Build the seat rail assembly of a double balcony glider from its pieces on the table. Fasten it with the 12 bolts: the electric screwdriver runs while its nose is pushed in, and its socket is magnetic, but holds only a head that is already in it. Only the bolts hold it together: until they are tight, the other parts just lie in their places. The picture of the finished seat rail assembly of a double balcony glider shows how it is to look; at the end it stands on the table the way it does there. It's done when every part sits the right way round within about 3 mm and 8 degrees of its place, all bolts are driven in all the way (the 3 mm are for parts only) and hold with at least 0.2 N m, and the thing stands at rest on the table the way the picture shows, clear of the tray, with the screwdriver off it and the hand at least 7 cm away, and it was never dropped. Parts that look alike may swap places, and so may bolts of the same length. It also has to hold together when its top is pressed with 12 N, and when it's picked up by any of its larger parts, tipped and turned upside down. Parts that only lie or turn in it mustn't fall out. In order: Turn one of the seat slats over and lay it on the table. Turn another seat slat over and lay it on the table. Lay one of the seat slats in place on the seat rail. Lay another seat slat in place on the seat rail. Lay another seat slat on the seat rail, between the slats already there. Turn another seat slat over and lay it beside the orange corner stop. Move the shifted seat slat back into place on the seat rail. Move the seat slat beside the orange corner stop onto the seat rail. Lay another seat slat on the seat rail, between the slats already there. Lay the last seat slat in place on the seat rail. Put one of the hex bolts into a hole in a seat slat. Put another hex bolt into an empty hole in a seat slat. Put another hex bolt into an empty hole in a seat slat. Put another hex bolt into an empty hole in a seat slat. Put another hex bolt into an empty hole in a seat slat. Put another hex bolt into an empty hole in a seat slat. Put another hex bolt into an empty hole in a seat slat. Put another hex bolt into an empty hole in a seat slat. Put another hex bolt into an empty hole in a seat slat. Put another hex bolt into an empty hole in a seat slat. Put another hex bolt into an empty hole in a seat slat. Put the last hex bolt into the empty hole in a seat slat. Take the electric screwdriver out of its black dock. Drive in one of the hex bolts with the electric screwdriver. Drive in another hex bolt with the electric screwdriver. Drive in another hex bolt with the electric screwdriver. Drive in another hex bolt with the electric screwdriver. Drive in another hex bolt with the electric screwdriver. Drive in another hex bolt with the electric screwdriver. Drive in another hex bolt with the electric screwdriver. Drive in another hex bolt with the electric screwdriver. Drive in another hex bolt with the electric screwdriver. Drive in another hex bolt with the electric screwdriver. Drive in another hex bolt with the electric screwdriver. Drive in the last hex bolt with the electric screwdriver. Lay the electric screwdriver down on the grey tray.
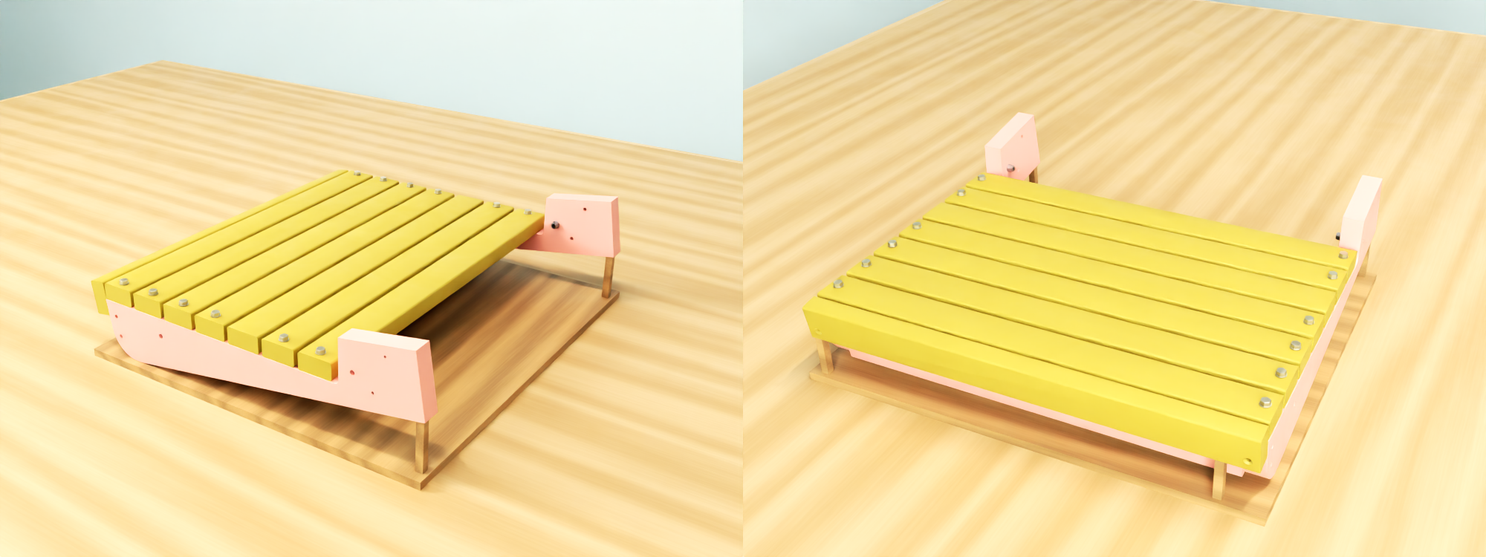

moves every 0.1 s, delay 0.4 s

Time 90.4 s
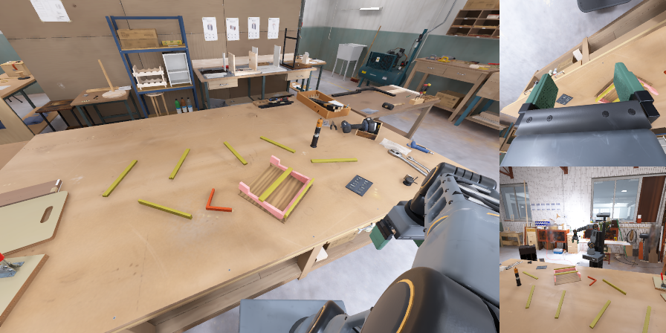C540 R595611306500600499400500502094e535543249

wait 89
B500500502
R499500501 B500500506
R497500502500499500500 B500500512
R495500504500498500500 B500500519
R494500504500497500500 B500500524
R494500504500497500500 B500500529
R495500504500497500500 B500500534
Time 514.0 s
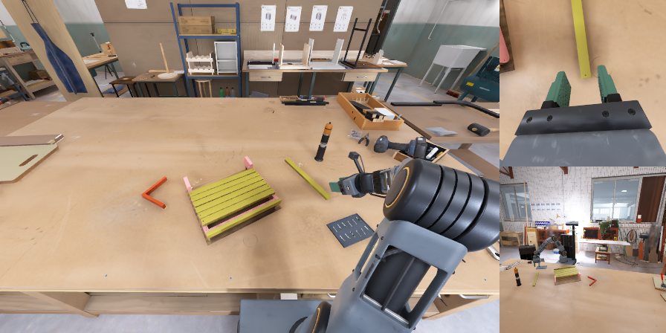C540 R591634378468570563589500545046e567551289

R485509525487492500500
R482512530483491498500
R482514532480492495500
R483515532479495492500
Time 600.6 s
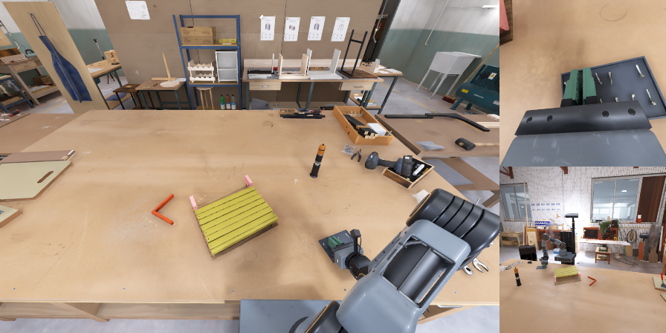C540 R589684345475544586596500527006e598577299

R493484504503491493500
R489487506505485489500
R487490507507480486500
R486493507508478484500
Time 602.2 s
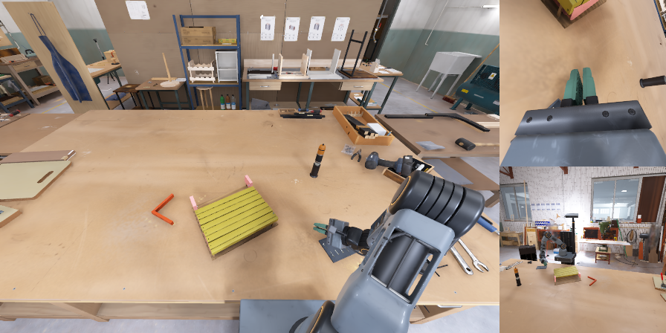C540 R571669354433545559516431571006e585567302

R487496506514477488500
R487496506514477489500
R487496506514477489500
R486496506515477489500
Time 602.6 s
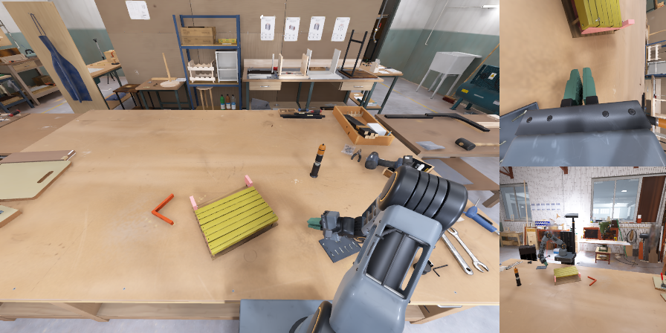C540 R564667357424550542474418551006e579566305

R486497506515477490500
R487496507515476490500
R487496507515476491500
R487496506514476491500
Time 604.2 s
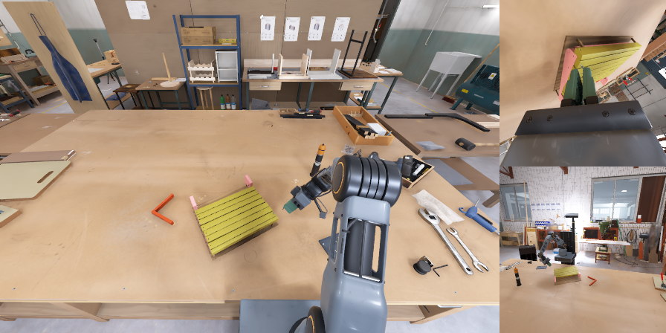C540 R542661370440579487470462412006e558565314

R489499507512474495500
R488500508511474495500
R487501509511475495500
R487503510510478495500
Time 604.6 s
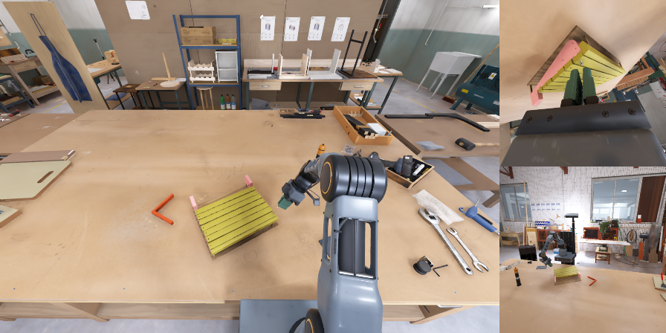C540 R537661373453586482505482402006e552565315

R488508509507484497500
R491511507504490498500
R495510504
R498507501
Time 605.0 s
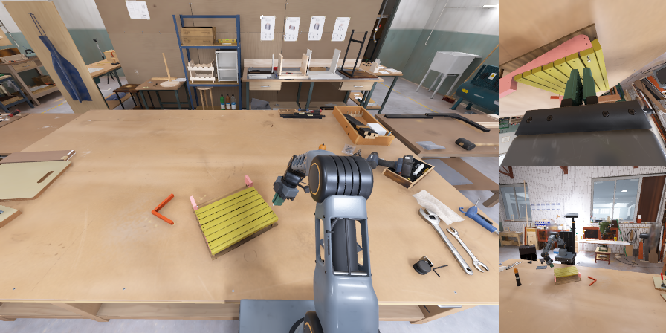C540 R532661377467593481540496409006e547566317

hold
hold
hold
hold
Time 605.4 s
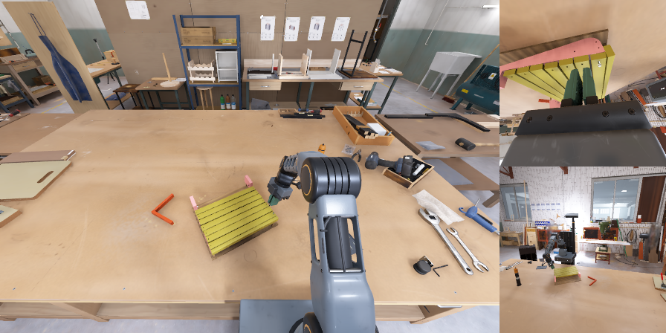C540 R529665379471594482548498413006e545569319

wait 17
R501502500
R502504501500499500500
R502505502
R502505501
R502506501
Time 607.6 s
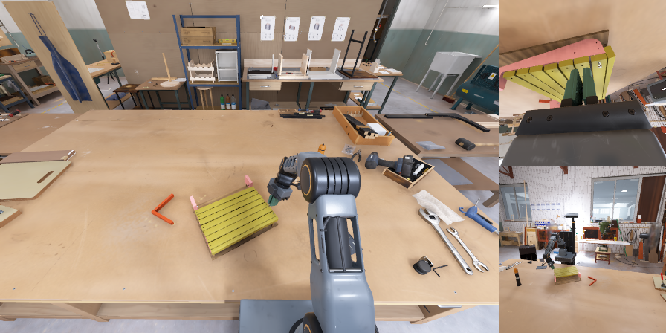C540 R529665379470594482548498412006e545569319

R502506501
R501505501
R501503501
R500502500
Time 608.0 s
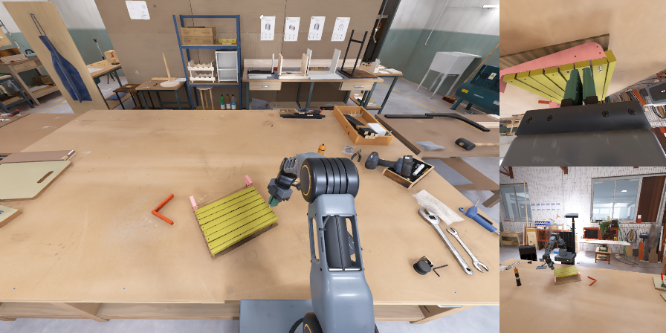C540 R530667379471594481549498413006e545571320

hold
hold
R500501500
hold
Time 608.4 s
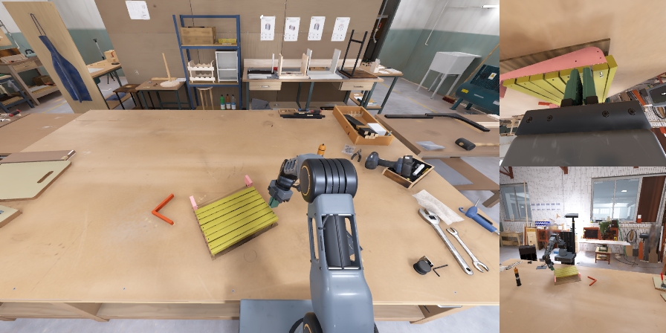C540 R530669380471594481549498413006e545572321

R500501500
hold
R500501500
hold
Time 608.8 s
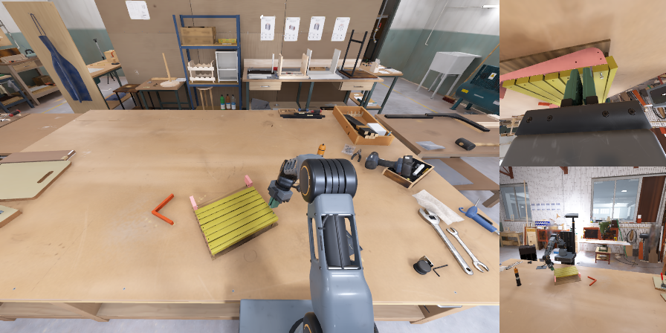C540 R530670380471594481549498413006e545572321

R500502500
hold
R500500500
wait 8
R500501500
hold
R500502500
hold
R500500500
hold
hold
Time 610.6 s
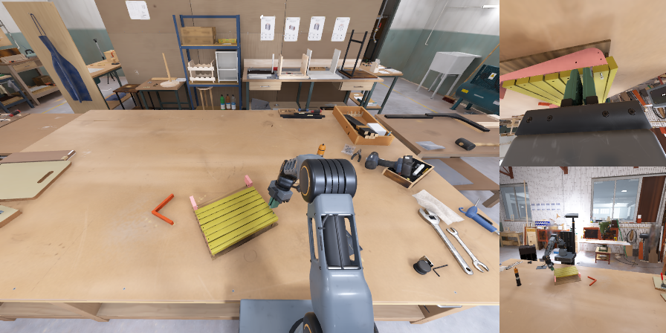C540 R530670380470594481549498413006e545572321

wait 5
R500499500501501500500
hold
R500499499
R501500499
hold
R500501500
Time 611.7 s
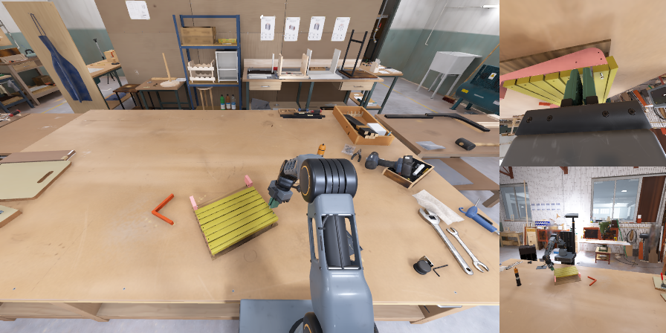C540 R530670380470594482548499412006e545571321

hold
hold
hold
R500501500
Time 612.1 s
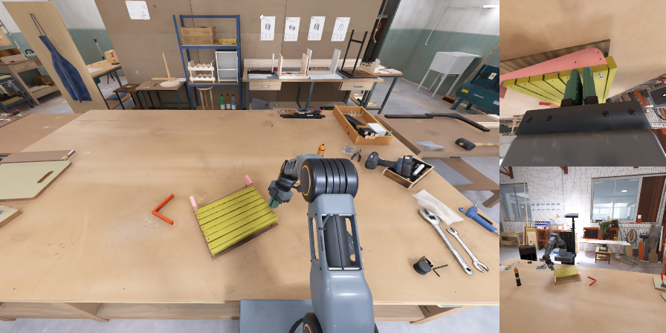C540 R530670379470594483548499412006e545571321

hold
R500501500
hold
R500501500
R500502500
R500503500
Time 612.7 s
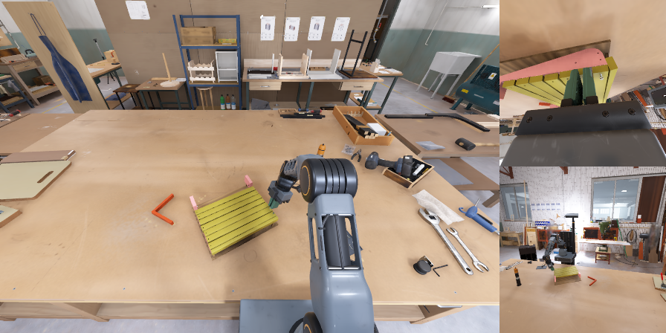C540 R530670379470594483548499412006e545571321

R500503500
R500503500
R500503500
R500503500
hold
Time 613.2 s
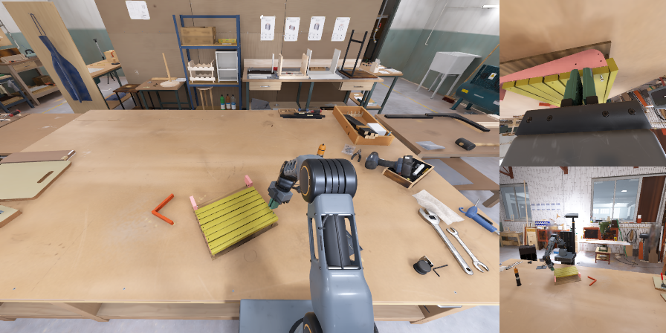C540 R530671379470594483548499412006e545572321

hold
hold
hold
hold
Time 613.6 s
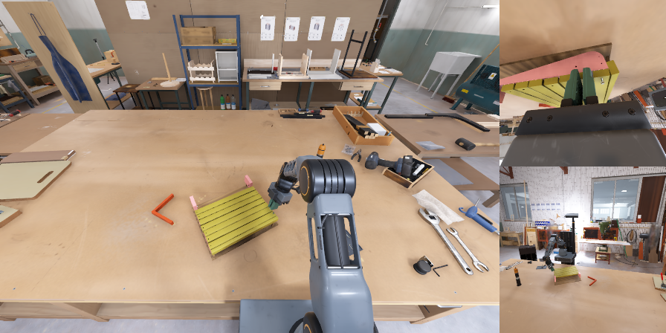C540 R530673379470594482548499412006e545573322

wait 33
R500500500500500500514
R500500500500500500505
hold
hold
hold
hold
hold
R500497499
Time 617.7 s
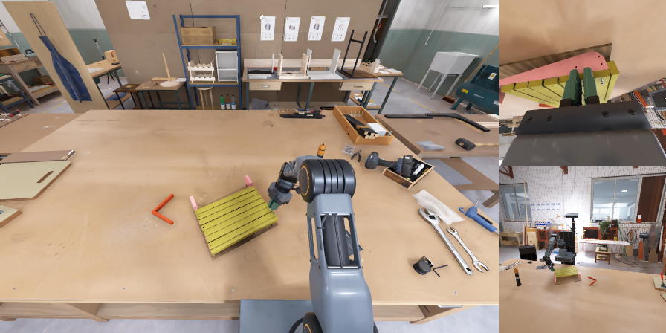C540 R530673379470594483548499412011e545573322

R501493499499501500506
R504489497498505500500
R507488496496510501500
R509491494493518503500
R511495493491524504500
R512497492489526504500
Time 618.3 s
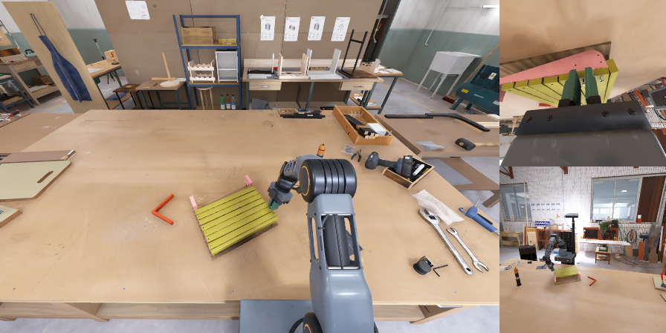C540 R530671379470594482548498412011e545572321

R511497493489527504500
R511498493489527504500
R512499493488526505500
R512500493488526505500
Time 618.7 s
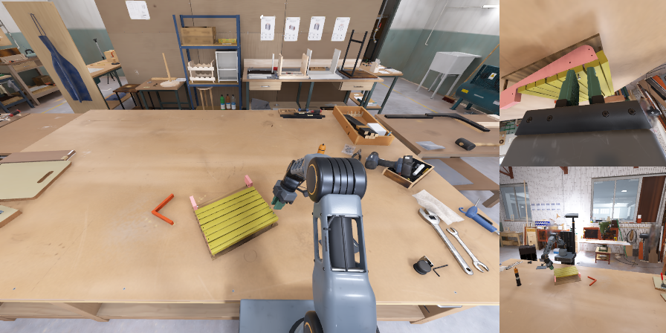C540 R535667376461590482520489403017e550569319

R512501493488526505500
R512501493487526505500
R513500493486527505500
R513500492486527506500
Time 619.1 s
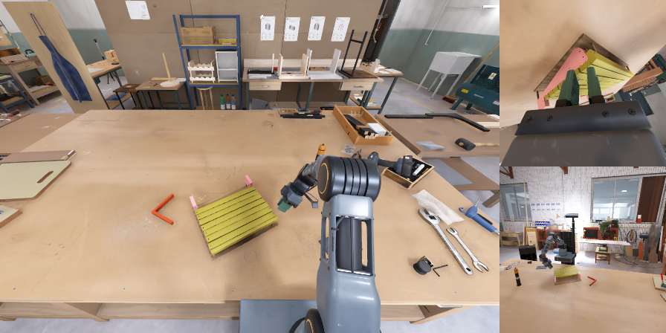C540 R540667373448584485481472406017e556568317

R514500492486526506500
R514501493486526506500
R514501493486526507500
R513501493486526508500
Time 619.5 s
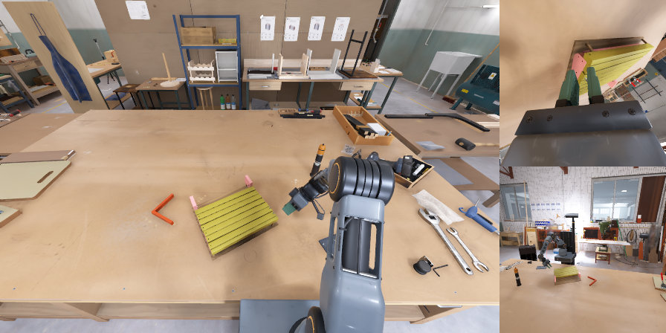C540 R544667370439579491453455424017e560568316

R513502494485526508500
R514502494485526508500
R514502494486525508500
R514501493486524509500
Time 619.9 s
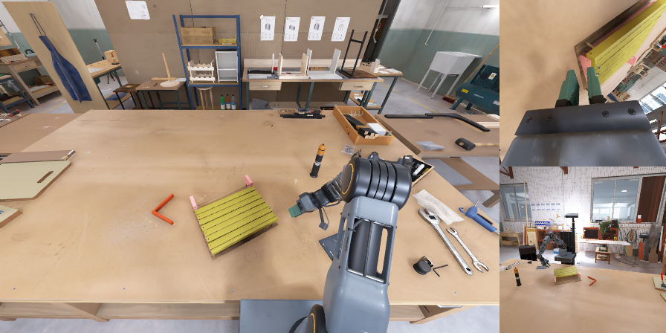C540 R551667367430571502434436459017e566567314

R514501493485524510500
R515502493485524510500
R516503493485525511500
R516503493486525511500
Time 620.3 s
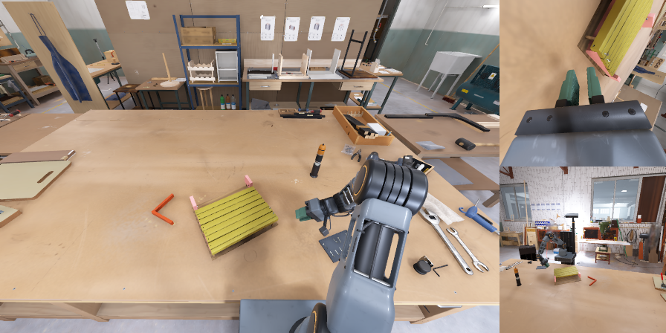C540 R556668364425564516435424502017e571567311

R515502493486524512500
R515502493486524512500
R516504493486524513500
R516504494487523513500
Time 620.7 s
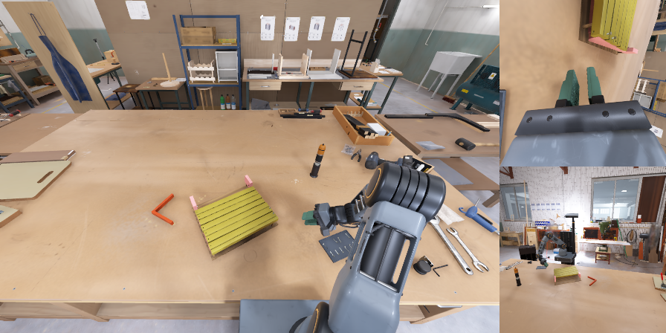C540 R564669361424557533460420545017e578568307

R515504494487523513500
R515504494488523514500
R516504493488523515500
R516504493488523515500
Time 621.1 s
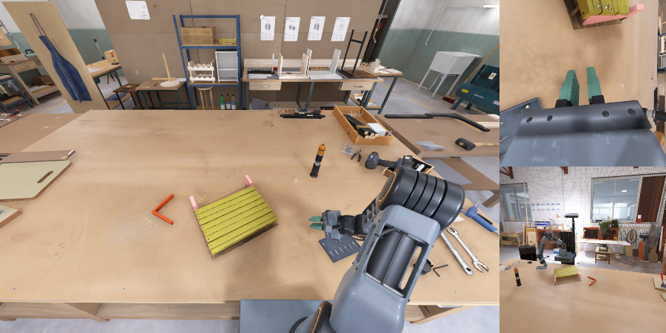C540 R570670358428552547491427567017e582568305

R516504494489523515500
R516504494490522515500
R516504494490522516500
R516505493490522516500
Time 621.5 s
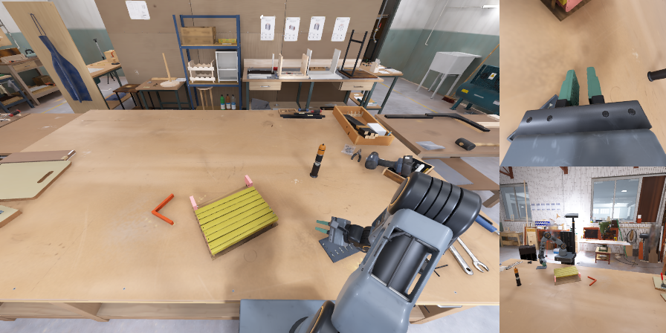C540 R576672355437547561531443576017e587569302

R516506493491522516500
R517507492492522516500
R517509490493520516500
R516511491495515512500
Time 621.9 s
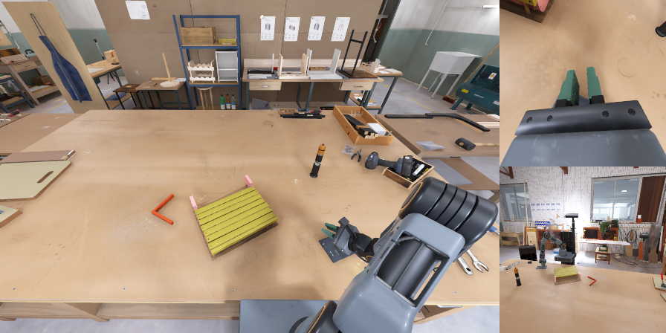C540 R584674352451545575570470564017e591570299

R514513494497510507500
R508511497
R503509498
R501505499500500500500
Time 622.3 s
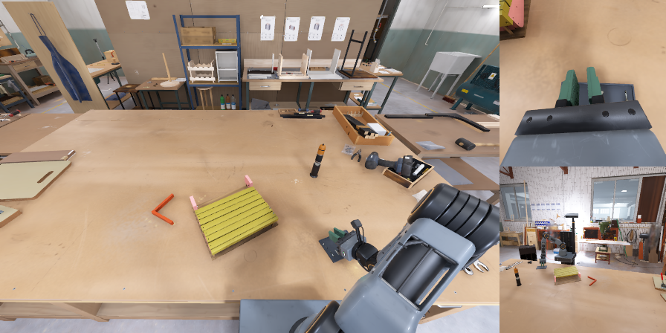C540 R591676349463544582590494544017e595572297

hold
hold
hold
hold
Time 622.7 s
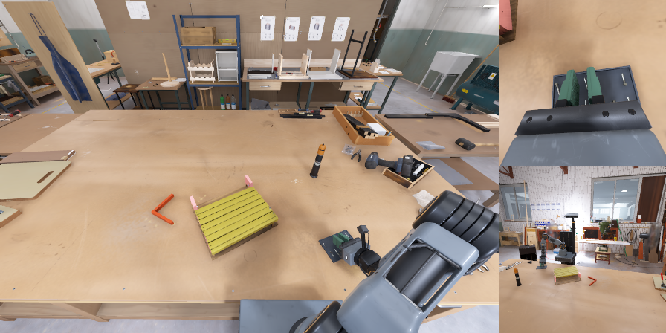C540 R594682347468543584594500535017e599577296

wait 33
R500500500500500500494
R500500500500496500500
R501500501500491500500
R501500501500489500504
R501501500499489500500
R500502499
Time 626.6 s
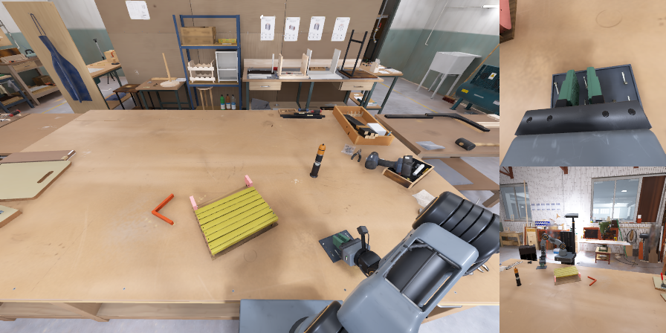C540 R594682347467543584593501536017e599577296

R499502499500499500500
R498501499501504500500
R498500499500507500500
R498500499500507500500
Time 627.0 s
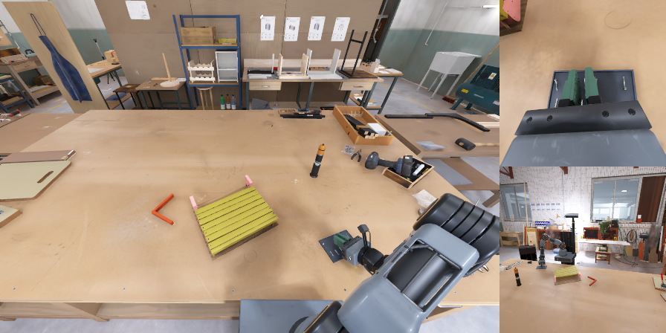C540 R595682347455544578587501550011e600578296

R499499499500506500506
R500498500500504500500
R501498502
R502498502
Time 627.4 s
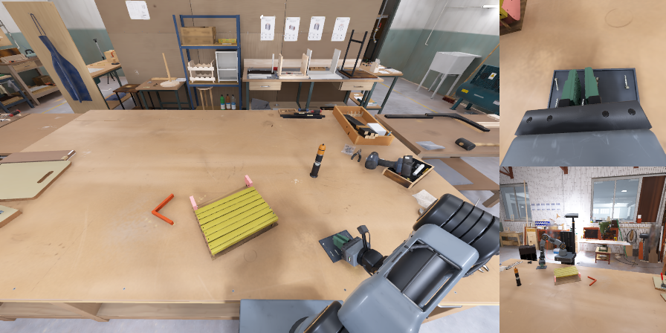C540 R594682346460544581590501544011e600578296

R503499502
hold
hold
hold
